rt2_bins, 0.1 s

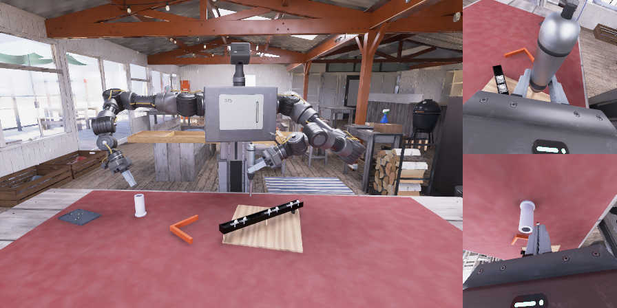R 241 -509 128, 17 48 -86, -98 19 -9, 2. L 388 0 224, -7 -88 -48, -100 8 0, 35. Base. Camera 1359 -188 527, -96 11 -24, 11 99 0

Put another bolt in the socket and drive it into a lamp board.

0 126 136 132 128 113 148 255 125 121 129 128 128 128 254 128 128 128
